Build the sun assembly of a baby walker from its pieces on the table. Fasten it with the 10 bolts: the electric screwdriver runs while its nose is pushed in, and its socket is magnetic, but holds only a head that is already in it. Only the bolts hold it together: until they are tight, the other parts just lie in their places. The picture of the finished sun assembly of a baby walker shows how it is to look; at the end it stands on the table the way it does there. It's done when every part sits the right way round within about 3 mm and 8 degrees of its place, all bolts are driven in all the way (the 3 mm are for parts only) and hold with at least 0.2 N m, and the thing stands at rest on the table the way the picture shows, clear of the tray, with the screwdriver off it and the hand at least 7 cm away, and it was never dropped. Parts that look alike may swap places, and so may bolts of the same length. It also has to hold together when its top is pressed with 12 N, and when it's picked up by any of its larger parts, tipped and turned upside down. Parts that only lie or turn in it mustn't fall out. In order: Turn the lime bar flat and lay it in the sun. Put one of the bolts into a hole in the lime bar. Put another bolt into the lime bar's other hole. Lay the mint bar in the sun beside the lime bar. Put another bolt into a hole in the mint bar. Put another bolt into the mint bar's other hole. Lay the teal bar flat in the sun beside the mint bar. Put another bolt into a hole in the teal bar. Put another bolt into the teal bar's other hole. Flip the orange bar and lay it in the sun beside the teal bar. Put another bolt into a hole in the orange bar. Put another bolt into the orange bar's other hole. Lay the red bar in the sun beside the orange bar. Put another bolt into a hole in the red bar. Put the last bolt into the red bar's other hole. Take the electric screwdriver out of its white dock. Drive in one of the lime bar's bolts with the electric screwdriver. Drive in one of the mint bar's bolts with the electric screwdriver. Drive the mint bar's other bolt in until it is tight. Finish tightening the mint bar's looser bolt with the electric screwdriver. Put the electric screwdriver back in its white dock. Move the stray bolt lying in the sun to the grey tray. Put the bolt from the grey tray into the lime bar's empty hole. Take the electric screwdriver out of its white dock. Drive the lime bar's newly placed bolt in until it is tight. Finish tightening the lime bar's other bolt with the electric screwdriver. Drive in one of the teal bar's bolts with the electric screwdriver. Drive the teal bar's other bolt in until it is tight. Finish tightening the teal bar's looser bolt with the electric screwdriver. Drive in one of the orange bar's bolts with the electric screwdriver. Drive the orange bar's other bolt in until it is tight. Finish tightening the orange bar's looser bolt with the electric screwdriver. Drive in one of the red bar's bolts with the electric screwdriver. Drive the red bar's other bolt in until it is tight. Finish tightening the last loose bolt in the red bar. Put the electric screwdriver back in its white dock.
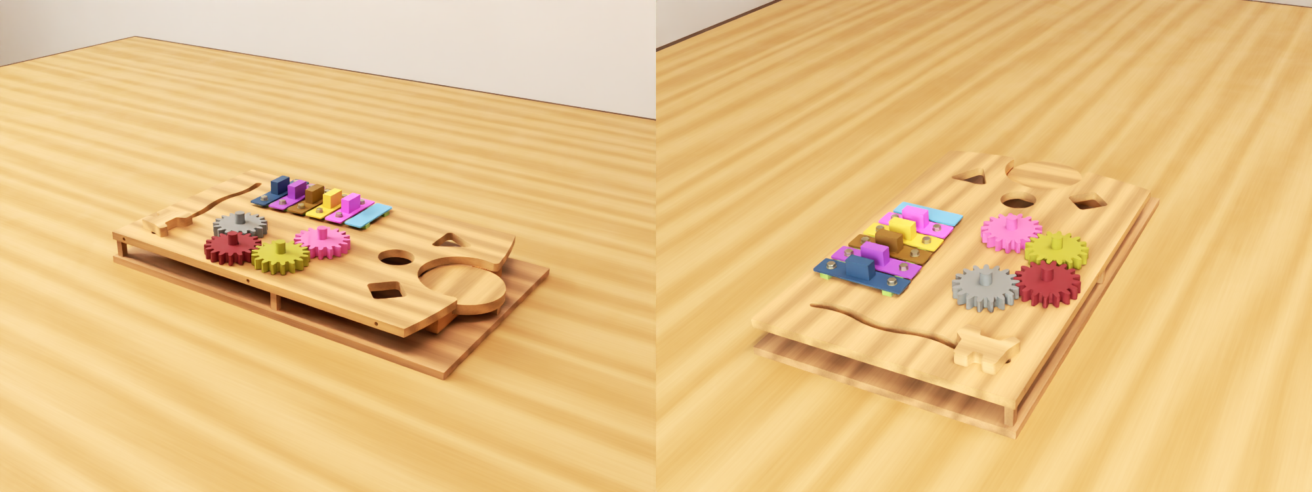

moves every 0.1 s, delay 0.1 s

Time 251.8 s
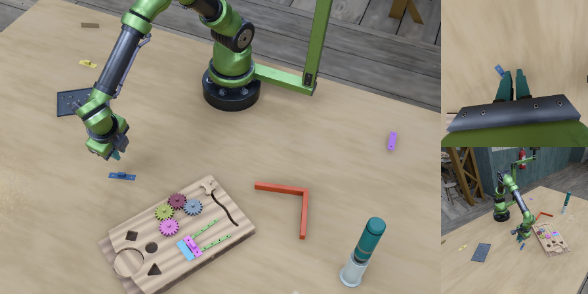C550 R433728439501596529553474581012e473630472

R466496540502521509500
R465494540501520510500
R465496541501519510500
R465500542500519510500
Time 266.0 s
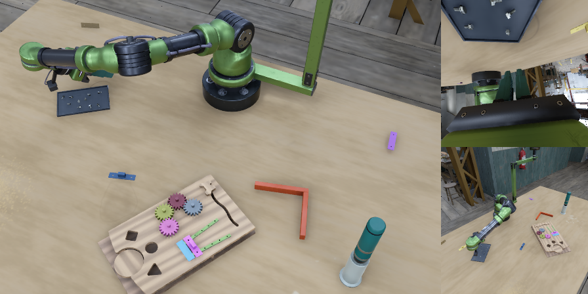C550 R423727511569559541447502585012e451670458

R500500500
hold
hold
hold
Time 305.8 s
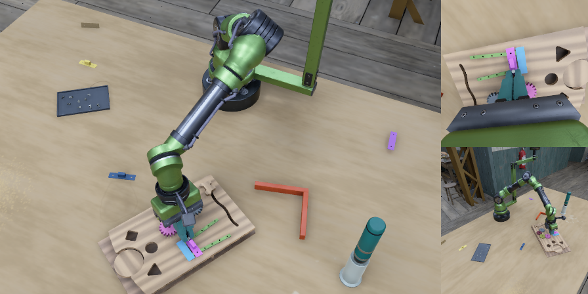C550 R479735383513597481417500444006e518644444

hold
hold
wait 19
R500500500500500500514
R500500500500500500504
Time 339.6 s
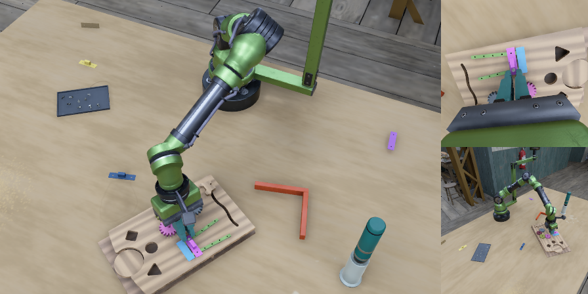C550 R479734383513597481417500444010e518644445

R480489521506500507500
R471495531509499510497
R465499538510498512500
R464500541511498513500e507501501
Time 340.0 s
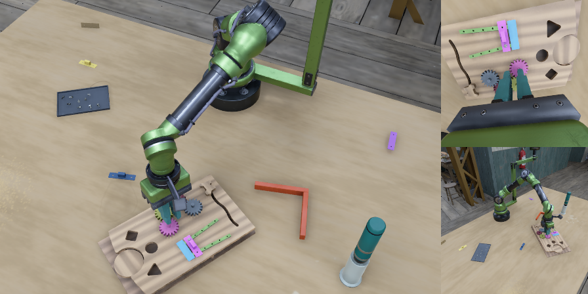C550 R468730394501600491418495443015e519641447

R464499541512498513507
R464499541512497513500
R462500542511496513500
R462500542511495512500
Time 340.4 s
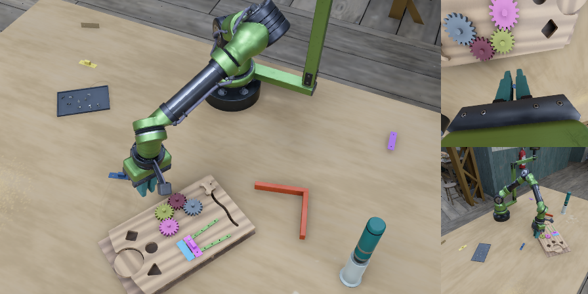C550 R452729413481598507422490438012e521641448

R463500542511495512500
R463501541511495512500
R464501540510494511500
R464499540509494510500
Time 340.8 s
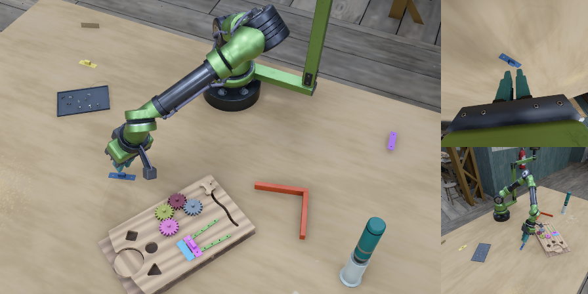C550 R436730432463591521429487430012e521643446

R464497541509495509500
R465497541509495508500
R465498540508494508500
R466499540507493507500
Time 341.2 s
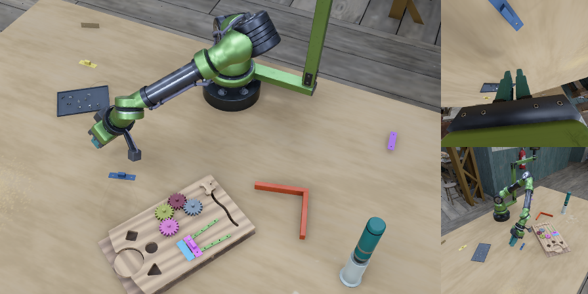C550 R420729450450582529437489423012e517644444

R467499541507493506500
R467500540507493506500
R467500539506493506500
R466499539506493505500
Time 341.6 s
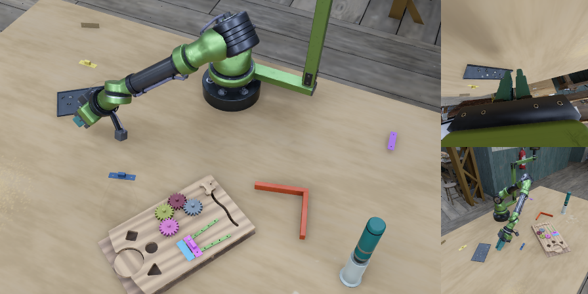C550 R405729468439573531447492415012e507644444

R466497539506493505500
R466497538506493506500
R467498537505493505500
R471498534504494504500
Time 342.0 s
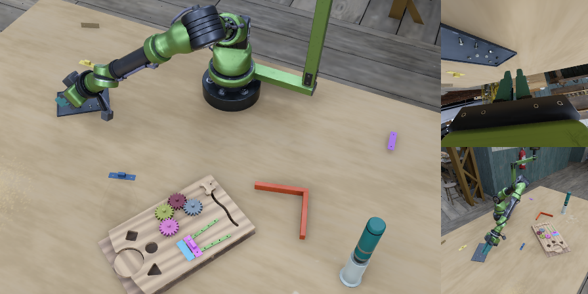C550 R390728486430565531457497410012e491643447

R477497528504495504500
R483498520503496503500
R489499514502497502500
R494499509
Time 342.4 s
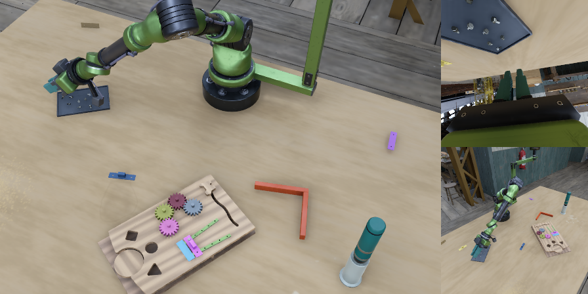C550 R381727497425560529464500407012e477641454

R498500505500499501500
R499500502
hold
hold
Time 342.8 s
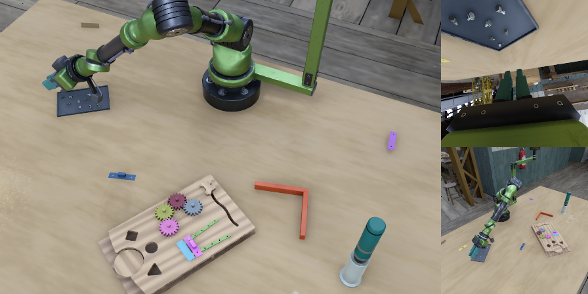C550 R380727499424559528465500406012e475641456

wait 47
R501501500
R505505499
R510510496
R516516493
R519520492
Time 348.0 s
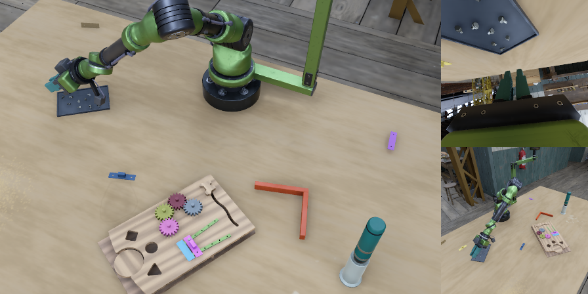C550 R382729499424559528465500406012e476642454

R517518493
R512515496
R507513498
R503510499
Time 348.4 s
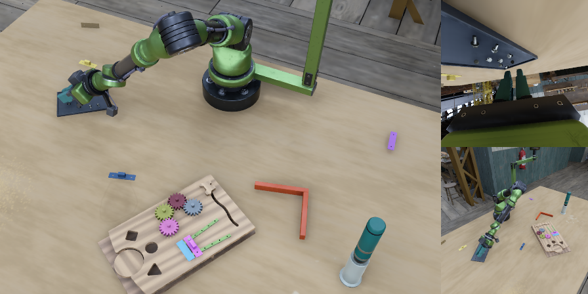C550 R389737496424559528465500406012e478648448

R501506500
R500504500
hold
hold
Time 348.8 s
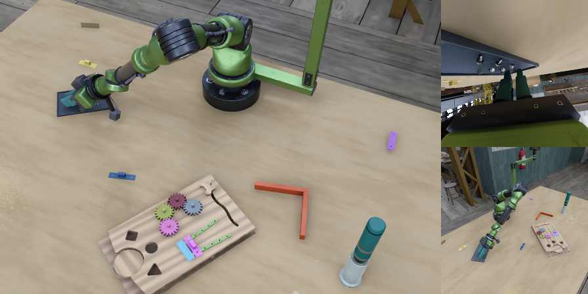C550 R390740496424559528465500406012e477650447

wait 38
R500500499
hold
R500500499
R500500499
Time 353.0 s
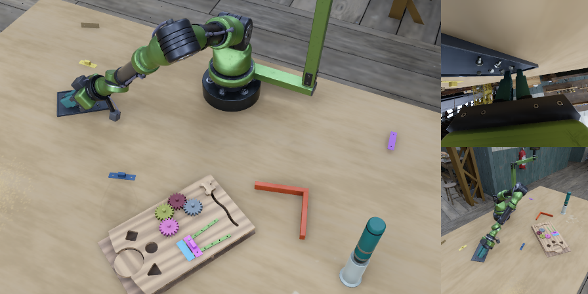C550 R390740495424559528465500406012e478650447

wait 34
R500500500500500500488
hold
hold
hold
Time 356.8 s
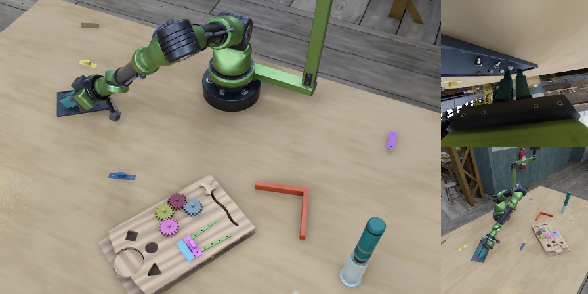C550 R390740495424559528465500406012e478650447

hold
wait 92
R500499500
R500494500
R501488499
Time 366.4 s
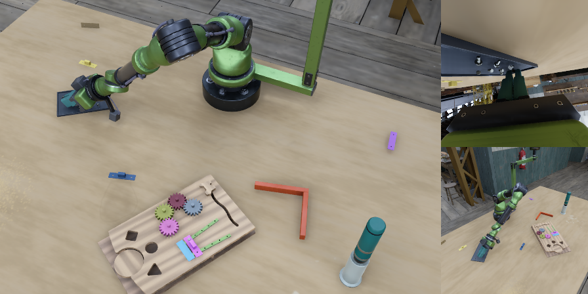C550 R390740495424559528465500406006e478650447

R504482491501498497500
R509478481502495495500
R517480469504491491500
R525485460506488488500
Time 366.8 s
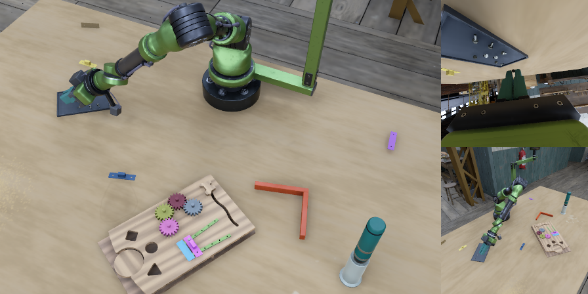C550 R393731489426563525470503405006e484643449

R529490456508486486500
R531494456510485484500
R531498457513484484500
R531501458514484484500
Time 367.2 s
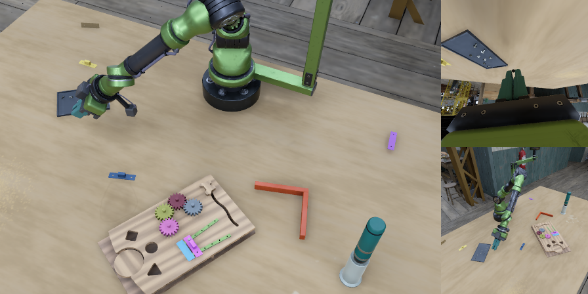C550 R404727472435574519491518402006e499633454

R532502458516483484500
R532502458517482484500
R531502458517482486500
R532502459516482487500
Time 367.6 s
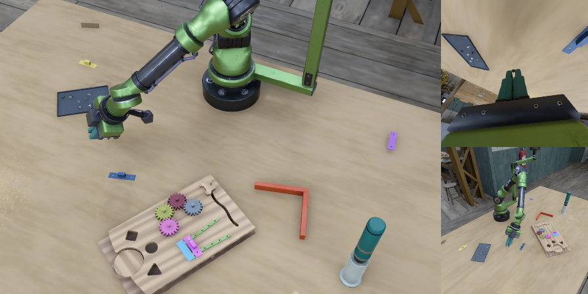C550 R419728450451584524527541413006e506632455

R533501461515482487500
R534499462514481487500
R534498461512481488500
R533498459511481488500
